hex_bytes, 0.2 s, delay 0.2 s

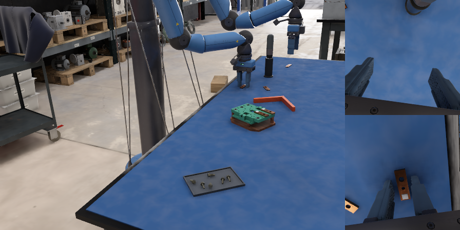R 316 547 1620, 0 100 0, -84 0 54, 31. L 570 407 1701, 0 100 0, 49 0 87, 94. Base. Camera 559, -2 39 92, 100 6 0

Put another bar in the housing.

7FE7FE7F9800800800FF2800800800800800800000800800800
